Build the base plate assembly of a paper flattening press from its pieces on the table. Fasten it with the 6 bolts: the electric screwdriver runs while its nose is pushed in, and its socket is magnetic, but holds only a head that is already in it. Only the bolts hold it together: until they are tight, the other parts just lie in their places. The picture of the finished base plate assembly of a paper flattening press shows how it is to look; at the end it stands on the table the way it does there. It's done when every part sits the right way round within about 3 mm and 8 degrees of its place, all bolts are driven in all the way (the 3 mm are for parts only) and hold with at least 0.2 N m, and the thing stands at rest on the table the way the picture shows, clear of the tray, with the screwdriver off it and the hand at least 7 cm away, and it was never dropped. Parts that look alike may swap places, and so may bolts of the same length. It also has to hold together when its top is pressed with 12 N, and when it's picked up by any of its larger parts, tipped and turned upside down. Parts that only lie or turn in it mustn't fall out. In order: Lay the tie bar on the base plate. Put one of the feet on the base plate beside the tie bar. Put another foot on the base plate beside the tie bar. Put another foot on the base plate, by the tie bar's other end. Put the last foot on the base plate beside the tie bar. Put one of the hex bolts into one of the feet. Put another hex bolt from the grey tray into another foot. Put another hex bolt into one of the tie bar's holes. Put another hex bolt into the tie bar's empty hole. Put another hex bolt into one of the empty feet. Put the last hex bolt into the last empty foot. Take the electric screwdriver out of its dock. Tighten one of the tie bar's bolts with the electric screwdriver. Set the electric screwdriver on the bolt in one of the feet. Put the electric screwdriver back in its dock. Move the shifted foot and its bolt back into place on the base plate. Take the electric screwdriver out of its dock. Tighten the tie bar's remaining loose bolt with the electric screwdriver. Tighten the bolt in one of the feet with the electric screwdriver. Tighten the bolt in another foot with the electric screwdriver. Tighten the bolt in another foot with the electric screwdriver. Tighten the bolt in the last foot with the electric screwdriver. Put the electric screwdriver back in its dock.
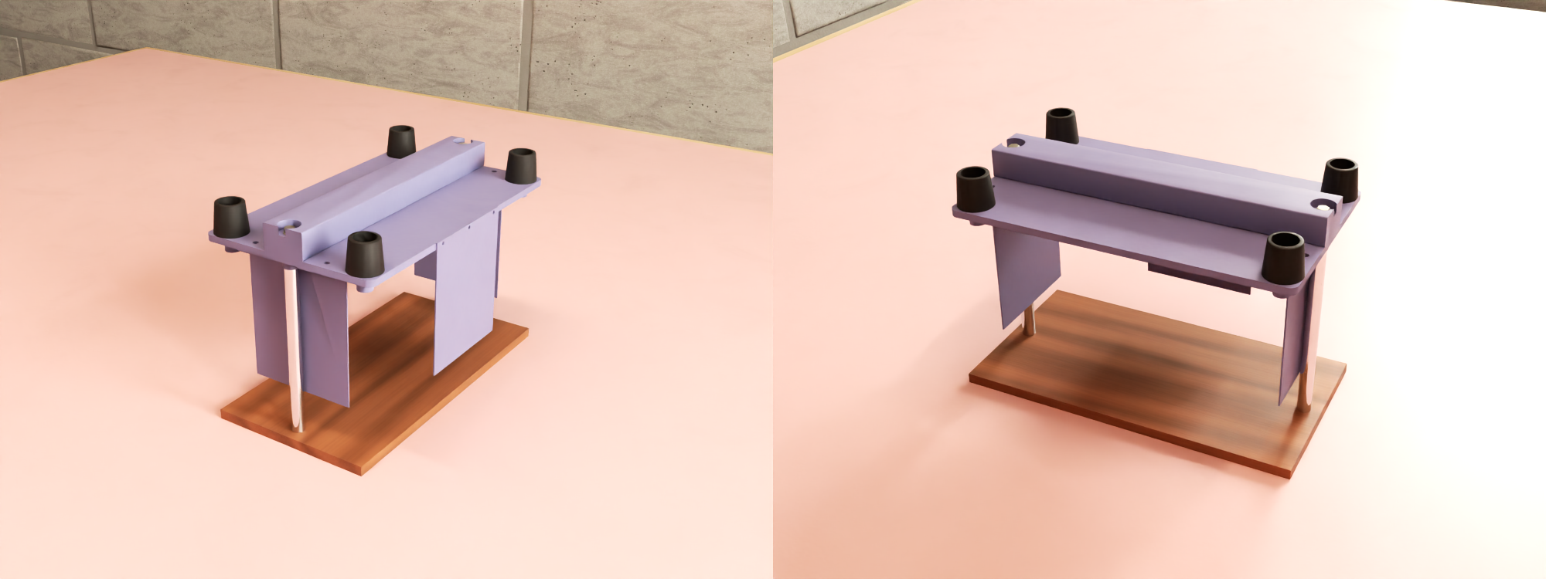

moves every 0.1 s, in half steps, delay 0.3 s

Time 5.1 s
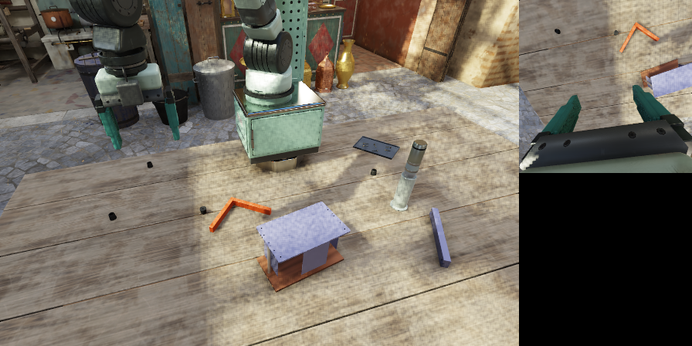C536 R448566372500600500597500526094e485477438

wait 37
R507496497500496500500
R517492495500492500500
R532490492502486500500
R547490489502478500495
R558496488502472500500
R564504487504466503492
R569512484504464503500
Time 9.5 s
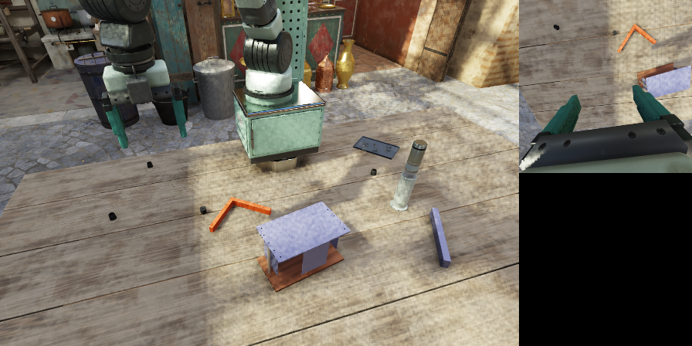C536 R453565370500600501594500534094e487476438

R568518486504466503500
R570524490504464501500
R569524494504464501495
R568524496502464502500
R564526495502466502500
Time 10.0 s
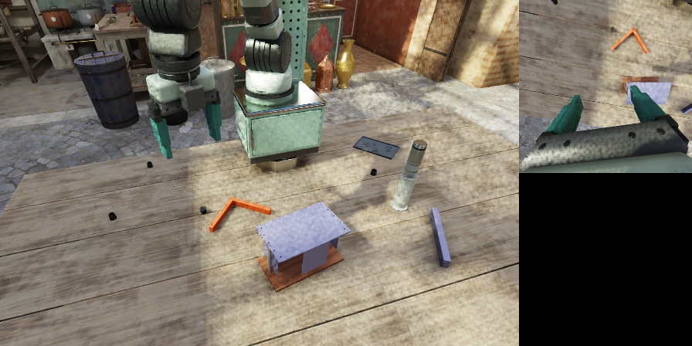C536 R472568367497600503578500562086e492476437

R568528496502464502500
R568528496502464502495
R570530496502464502500
R566530496502466502500
R566532496501464504500
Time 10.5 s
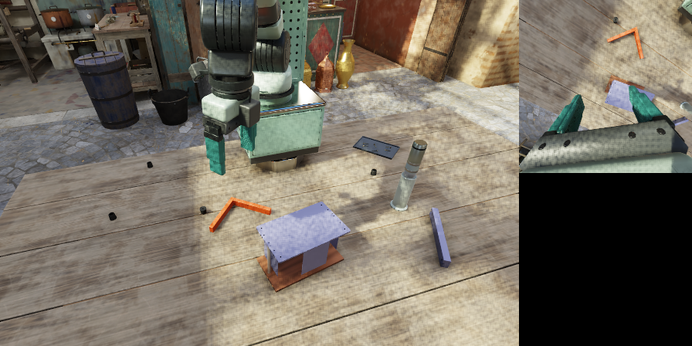C536 R492576365493600504549500587076e499476434

R564532495501464504495
R562532499502466502500
R565532501502464502500
R565532503499464504500
R567532504499464504495
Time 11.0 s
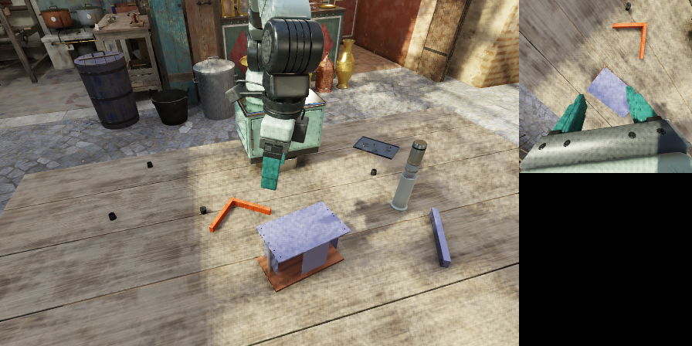C536 R509583364489599502521500598071e503478430

R569532504499466504500
R568534508500466502497
R568536508500464502500
R566536508499464504500
R565536510499464504500
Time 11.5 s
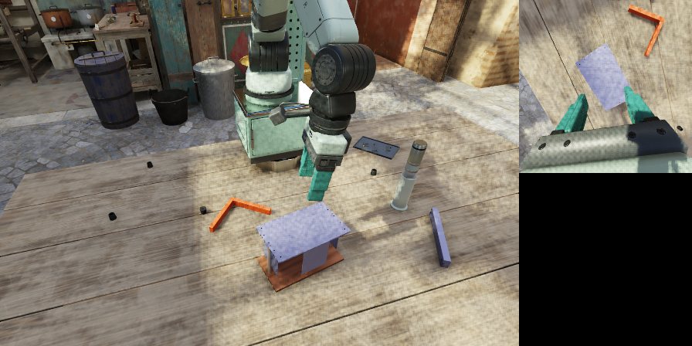C536 R527593365485599498487500599063e511482425

R563536509499466504495
R565536510498466502500
R567538514498464502500
R570542517497464504500
R570542517497466504495
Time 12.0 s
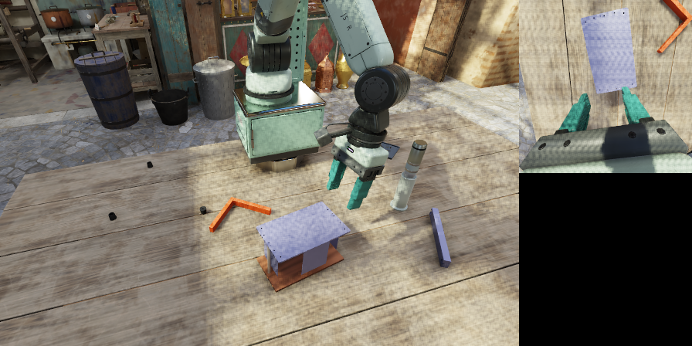C536 R545603368483598492454499589058e520487420

R574544518498464502500
R570542515498464502500
R570544517496464501500
R568548518496464501495
R565552522498466502500
